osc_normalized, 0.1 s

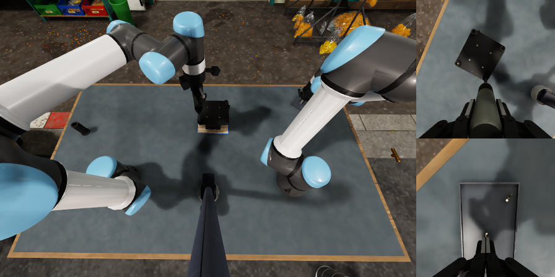R 549 -578 31, 0 0 -100, -65 -76 0, 0. L 339 48 311, 1 -2 -100, -88 -47 0, 36. Camera -99 1 842, 43 0 -90, 1 -100 0

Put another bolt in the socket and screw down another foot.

[0.000, 0.000, 0.000, 0.000, 0.000, 0.000, 1.00, -0.001, 0.000, 0.013, 0.000, 0.000, 0.000, 0.38]
